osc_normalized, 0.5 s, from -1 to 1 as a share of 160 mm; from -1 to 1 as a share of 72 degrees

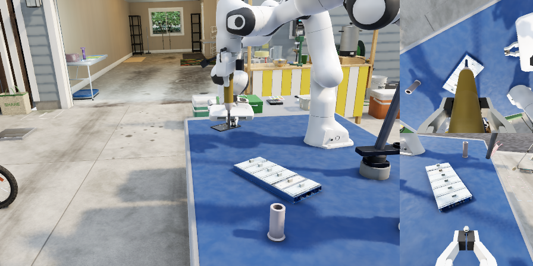R 496 -274 901, 0 87 -49, 100 3 5, 2. L 540 -105 1118, 0 -1 -100, -41 -91 0, 35. Camera 710 1047 1322, -5 -94 -33, -100 6 -3

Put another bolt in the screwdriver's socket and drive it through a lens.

[0.248, 0.537, 0.051, 0.171, 0.042, -0.017, 0.89, 0.000, 0.000, 0.000, 0.000, 0.000, 0.000, 0.38]
